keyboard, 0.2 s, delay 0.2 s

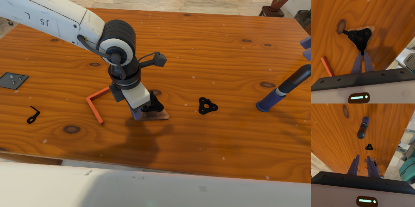R 345 193 274, -45 87 22, -33 6 -94, 28. L -65 410 226, 1 100 0, 55 0 -84, 10. Base. Head 4 57. Camera 454, 0 84 55, 100 0 0

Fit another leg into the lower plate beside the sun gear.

L> z12
